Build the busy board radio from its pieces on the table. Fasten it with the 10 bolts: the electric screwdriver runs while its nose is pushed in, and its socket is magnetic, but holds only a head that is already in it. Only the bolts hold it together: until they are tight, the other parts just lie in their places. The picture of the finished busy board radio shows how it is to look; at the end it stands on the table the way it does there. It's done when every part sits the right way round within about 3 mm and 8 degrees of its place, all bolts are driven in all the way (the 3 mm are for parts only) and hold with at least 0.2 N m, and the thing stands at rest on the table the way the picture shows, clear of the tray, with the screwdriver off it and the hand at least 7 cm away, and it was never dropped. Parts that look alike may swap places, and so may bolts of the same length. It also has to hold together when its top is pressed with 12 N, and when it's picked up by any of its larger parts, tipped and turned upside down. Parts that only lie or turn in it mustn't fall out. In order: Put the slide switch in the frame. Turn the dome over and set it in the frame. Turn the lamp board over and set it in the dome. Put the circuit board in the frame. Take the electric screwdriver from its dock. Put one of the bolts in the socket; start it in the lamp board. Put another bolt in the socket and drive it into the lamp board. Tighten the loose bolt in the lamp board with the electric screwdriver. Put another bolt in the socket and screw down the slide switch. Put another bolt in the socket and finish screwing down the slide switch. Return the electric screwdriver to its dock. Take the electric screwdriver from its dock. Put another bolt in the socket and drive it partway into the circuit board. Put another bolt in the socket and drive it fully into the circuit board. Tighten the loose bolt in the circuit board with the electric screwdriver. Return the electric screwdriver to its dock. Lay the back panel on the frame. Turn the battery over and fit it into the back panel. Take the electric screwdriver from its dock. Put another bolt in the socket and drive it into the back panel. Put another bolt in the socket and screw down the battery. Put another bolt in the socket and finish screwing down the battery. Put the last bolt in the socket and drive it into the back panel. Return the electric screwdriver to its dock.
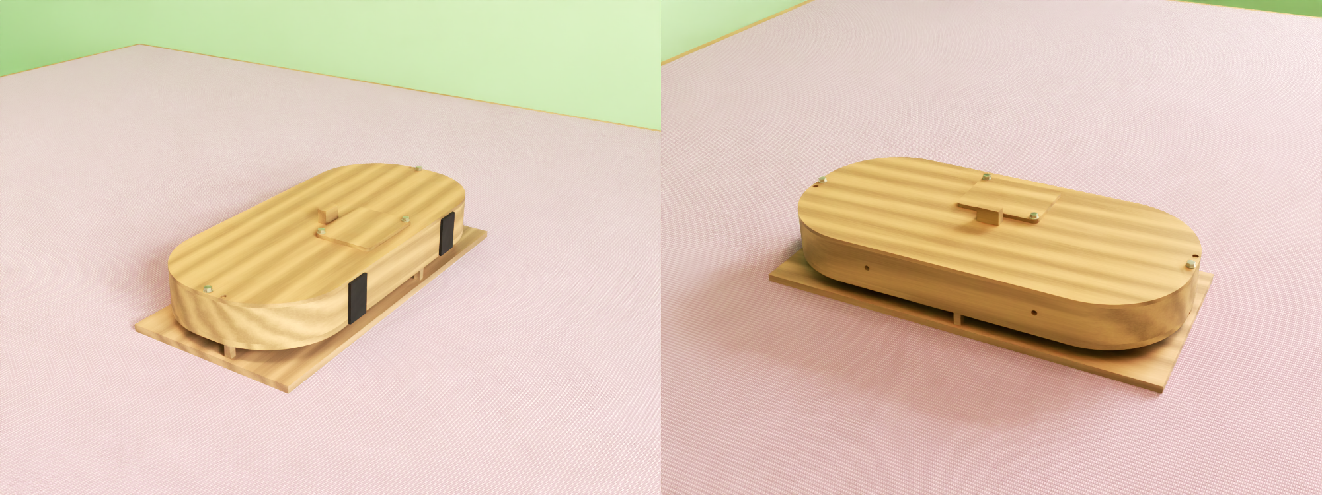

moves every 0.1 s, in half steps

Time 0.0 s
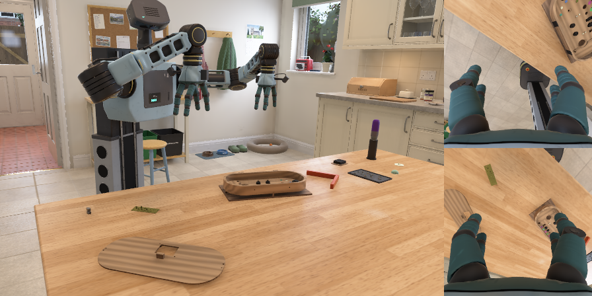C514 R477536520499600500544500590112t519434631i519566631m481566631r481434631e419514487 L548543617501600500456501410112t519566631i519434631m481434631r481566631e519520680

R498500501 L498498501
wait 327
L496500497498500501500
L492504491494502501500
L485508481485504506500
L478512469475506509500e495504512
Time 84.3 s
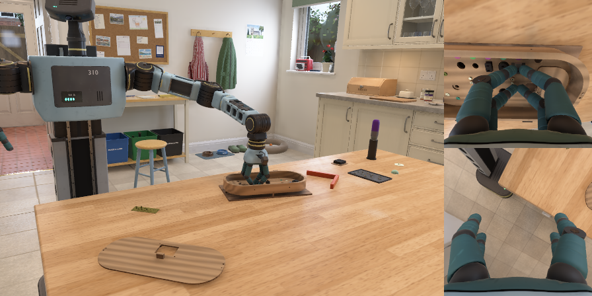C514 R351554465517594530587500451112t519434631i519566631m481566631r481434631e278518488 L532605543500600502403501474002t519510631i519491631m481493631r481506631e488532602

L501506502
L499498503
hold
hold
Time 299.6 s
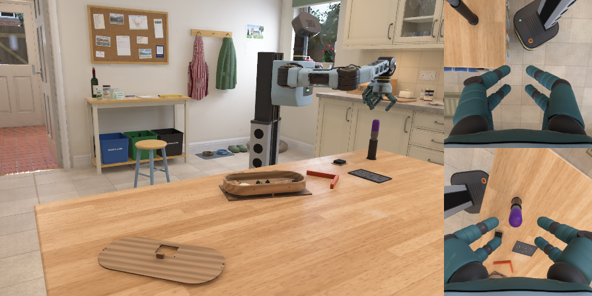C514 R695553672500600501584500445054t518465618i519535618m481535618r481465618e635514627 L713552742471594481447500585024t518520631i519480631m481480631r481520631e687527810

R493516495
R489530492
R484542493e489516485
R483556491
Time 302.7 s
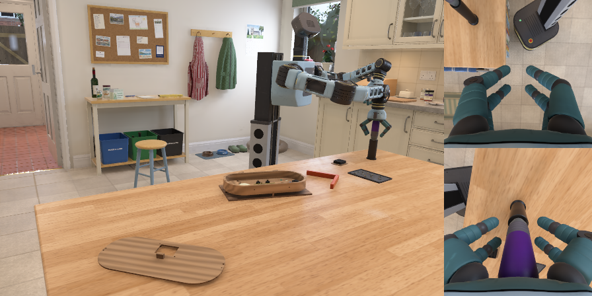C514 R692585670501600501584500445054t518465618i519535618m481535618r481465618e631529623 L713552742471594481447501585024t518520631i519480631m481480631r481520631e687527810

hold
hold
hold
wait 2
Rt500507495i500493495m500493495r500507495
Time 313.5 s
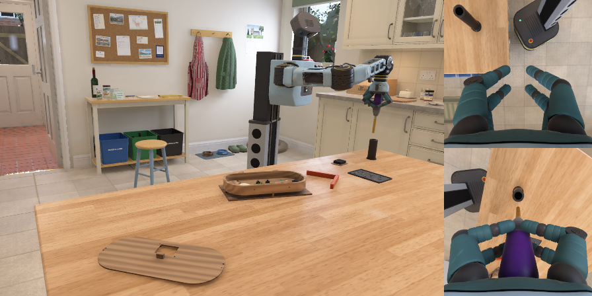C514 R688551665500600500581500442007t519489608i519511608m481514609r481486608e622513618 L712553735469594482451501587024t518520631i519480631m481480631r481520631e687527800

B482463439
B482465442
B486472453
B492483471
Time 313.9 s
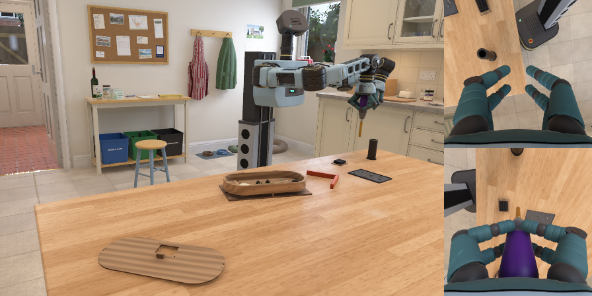C514 R661551639501600501570500429007t519489608i519511608m481514609r481486608e591513606 L697551704468594488466500594024t518520631i519480631m481480631r481520631e685527775

Rm500483483 B497492486
B498490483
B497480467
B494470449
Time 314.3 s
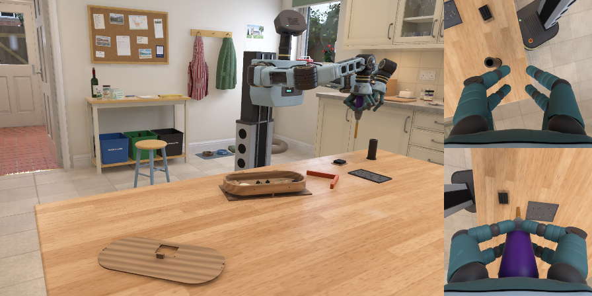C514 R652551631500600500565500424007t519489608i519511608m481514609r481487608e580513602 L693553693466593490473501596024t518520631i519480631m481480631r481520631e684527764

B492464439
Ri500487491 B492462438
B493466445
B495475459
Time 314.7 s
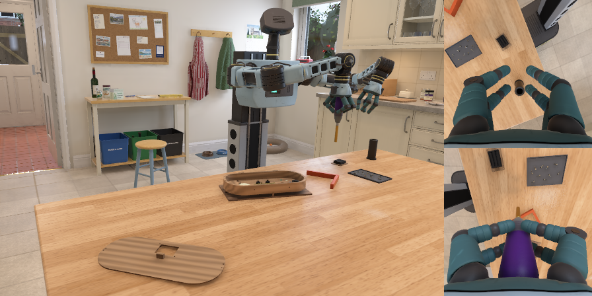C514 R624551609501600501552500415007t519489608i519511608m481514609r481487608e548513593 L674551665466594496488500599024t518520631i519480631m481480631r481520631e679527736

B497487478
B499493487
B501488478
B502476460
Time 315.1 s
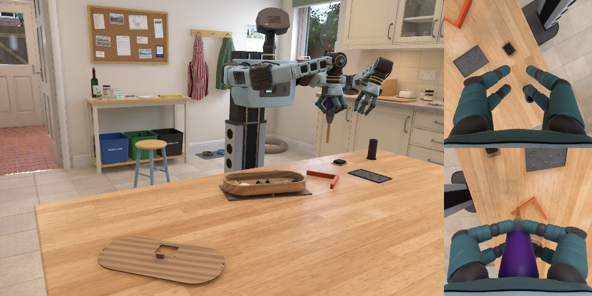C514 R613551603500600500545500411006t519489608i519511608m481514609r481487608e537513591 L667552654465594498496501600024t518520631i519480631m481480631r481520631e676527725

B502466446
B501461439
B501462440
B501468450
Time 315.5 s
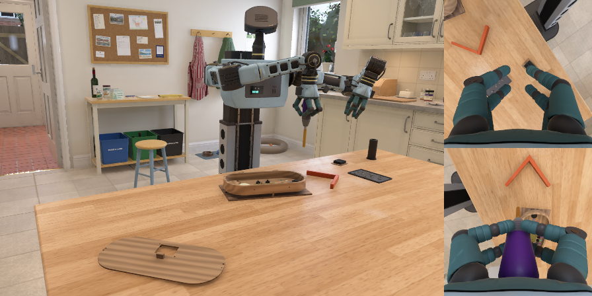C514 R585551586501600501532500405006t519489608i519511608m481514609r481487608e506513587 L646552629466594504511500599024t518520631i519480631m481480631r481520631e666527696

B501479467
B500492486
hold
hold
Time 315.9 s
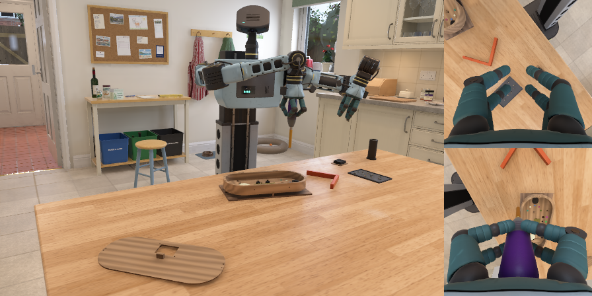C514 R570551580501600500524500403006t519489608i519511608m481514609r481487608e496513587 L634552618466594506519500598024t518520631i519480631m481480631r481520631e661527687

hold
hold
hold
hold
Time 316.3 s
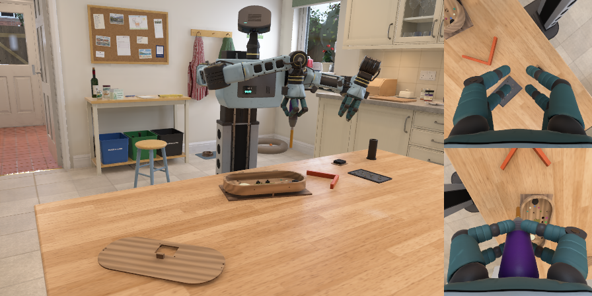C514 R571551581501600500524500403006t519489608i519511608m481514609r481487608e496513587 L635552619466594506518500598024t518520631i519480631m481480631r481520631e661527687

hold
hold
hold
hold
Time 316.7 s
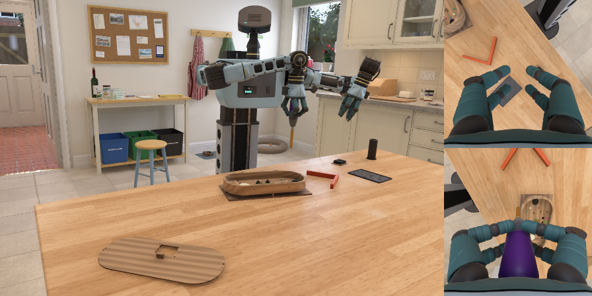C514 R571551581501600500524500403006t519489608i519511608m481514609r481487608e496513587 L635552619466594506518500598024t518520631i519480631m481480631r481520631e661527687

hold
hold
Lt500501500i500499500m500499500
Lt500509503i500491503m500491503r500509503
Lt500525504i500475504m500475504r500524504
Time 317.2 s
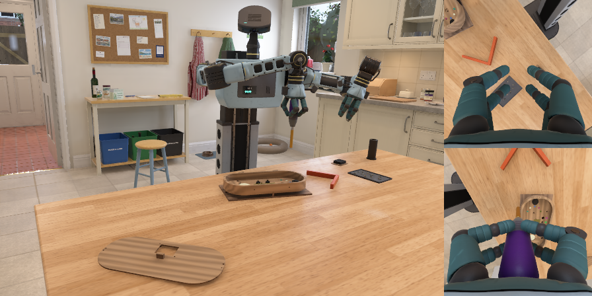C514 R571551581501600500524500403006t519489608i519511608m481514609r481487608e496513587 L635552619466594506518500598032t518525633i519477632m481476632r481524632e661527687

Lt500534502i500461502m500462502r500538502
Lt500534498i500461498m500462498r500538498
Lt500525496m500473496r500527496
Rm500482483
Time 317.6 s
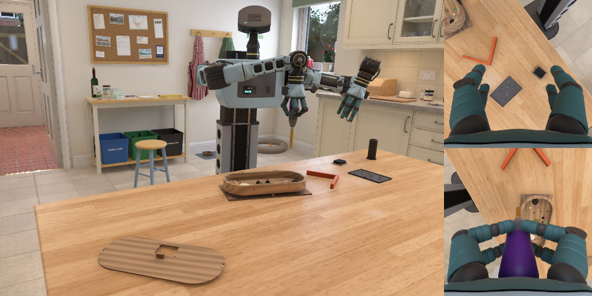C514 R571551581501600500524500403006t519489608i519511608m481514609r481487608e496513587 L635552619466594506518500598109t518563632i519438633m481438632r481562632e661527687

hold
hold
Lt500498500i500501500m500502500r500498500
L503504501501496497500t500488500i500511500m500512500r500488500
L511514499503492496500
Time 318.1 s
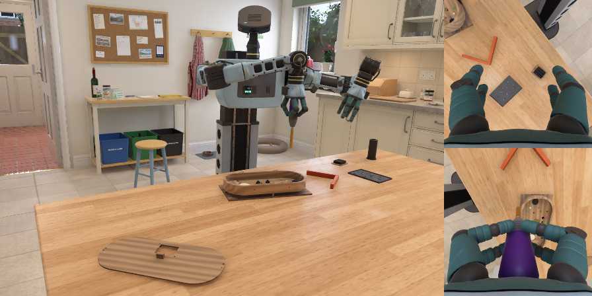C514 R571551581501600500524500403006t519489608i519511608m481514609r481487608e496513587 L636552619466594506517500598104t518559632i519440632m481440632r481559632e661527687

L526530492504484491500t500489499i500510499m500511499r500489499
L541548486505476488500t500490499i500509499m500510499r500490499
L556568482505464481500t500489497i500510499m500511498r500489498
L568584478508456477500t500487491i500511497m500512492r500488492
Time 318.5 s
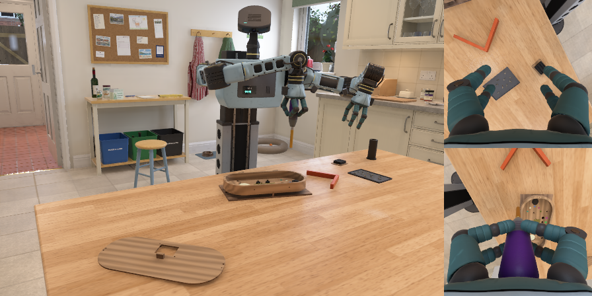C514 R571551581501600500524500403006t519489608i519511608m481514609r481487608e496513587 L642560616471596505505497600082t518548630i519450631m481451631r481548631e661528687

Rm500482482 L578594475506448474500t500484485i500511491m500514487r500486487
L583596472505446472500t500485484i500515485m500517483r500484483
L585596471502446471500t500488487i500515483m500514485r500487485
L580596471502446471500t500491491i500513486m500510489r500490489
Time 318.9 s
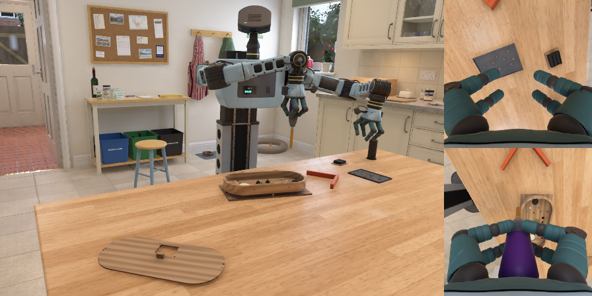C514 R571551581501600500524500403006t519489608i519511608m481514609r481487608e496513587 L656576612484599502474494596047t519529614i519466619m481469616r481531616e660531686

L572588473500450475500t500492495i500509490m500508493r500491493
L564576475499454478500t500490498i500509494m500508497r500491497
L549558482496464481500t500488500i500509497m500510499r500490499
L535540489497476486500t500494500i500510498m500512499r500488499
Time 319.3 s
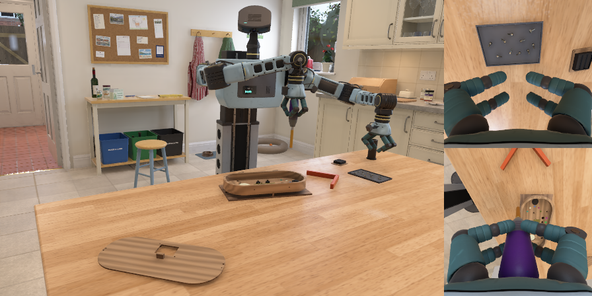C514 R571551581501600500524500403006t519489608i519511608m481514609r481487608e496513587 L669591607497600500446498584021t518516609i519478609m481480610r481519610e659535683

L518522495497486490500t500495500i500511500m500505500r500495500
L508508498t500497500i500505500m500505500r500495500
Li500505500m500503500r500497500
Lt500499499i500501499m500503499r500497499
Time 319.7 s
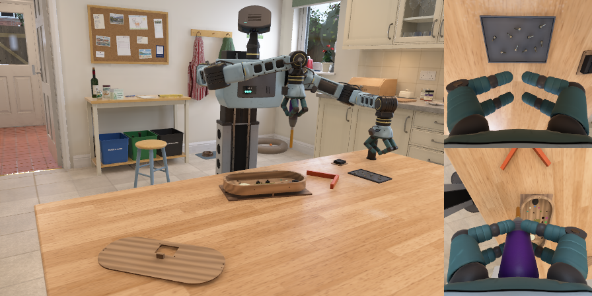C514 R571551581501600500524500403006t519489608i519511608m481514609r481487608e496513587 L671593606500600499443501582010t518512609i519486609m481487609r481513609e658536682

Lt500499500i500502500m500502500r500498500
hold
hold
Li500501500
hold
Lt500501500
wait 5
L497500499500504500500
L496504493500510500500
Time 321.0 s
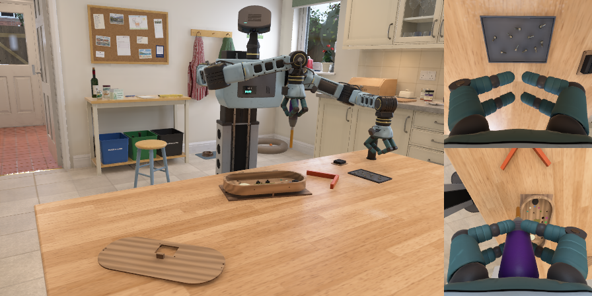C514 R571551581501600500524500403006t519489608i519511608m481514609r481487608e496513587 L671593606500600499443501582009t518512609i519488609m481488609r481512609e658536682

L499514482500522500500
L500526468500540500500
L501540453499558503500
L500550438499574503500
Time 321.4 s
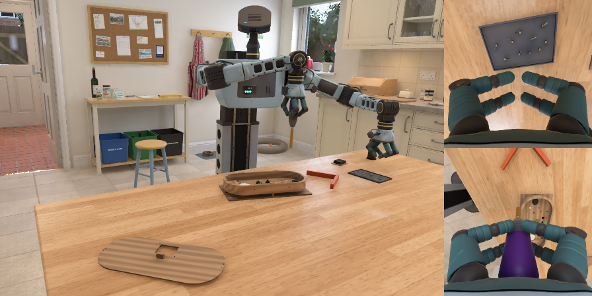C514 R571551581501600500524500403006t519489608i519511608m481514609r481487608e496513587 L672596602499600500456500590009t518512609i519488609m481488609r481512609e656539676

L499554429498578501500
L499554432498576501500
L497544442497564499500
L497532458497546499500
